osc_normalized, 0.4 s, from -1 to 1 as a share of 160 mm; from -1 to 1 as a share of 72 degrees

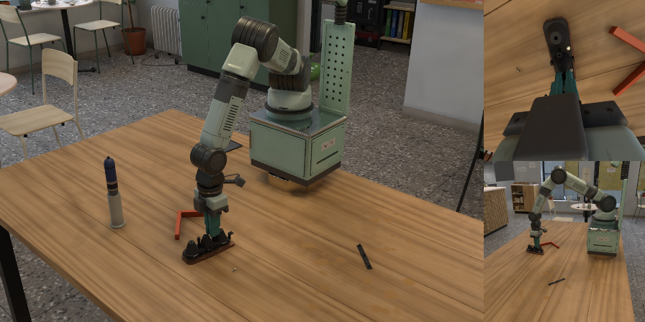R 474 86 63, -1 1 -100, -17 -99 0, 8. Camera 1294 986 883, -65 -62 -45, -69 73 -1

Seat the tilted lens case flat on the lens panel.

[0.000, 0.000, 0.000, 0.000, 0.000, 0.000, 1.00]
